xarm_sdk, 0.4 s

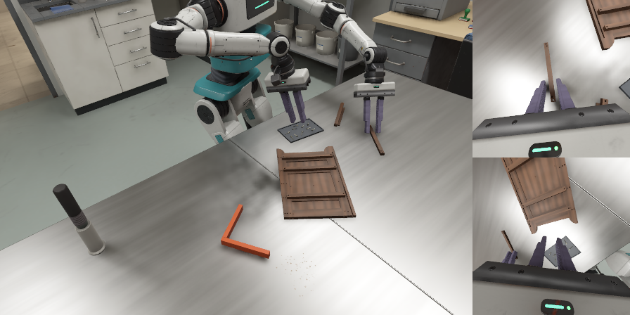R 438 -273 131, 23 14 -96, -96 -10 -25, 25. L 638 -60 17, 26 -43 -86, -86 -51 0, 27. Base. Camera 798 -1084 703, -48 61 -64, 82 56 -8
right.set_servo_cartesian([437.6, -272.9, 130.8, -165.5, 6.7, -82.6])
right.set_gripper_position(164)
left.set_servo_cartesian([638.0, -60.2, 17.2, 179.9, -30.1, -59.0])
left.set_gripper_position(182)
base.move(0.0, 0.0, 0.0)

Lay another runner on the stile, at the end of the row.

left.set_servo_cartesian([638.2, -59.9, 17.6, 179.9, -30.1, -59.0])
left.set_gripper_position(3)
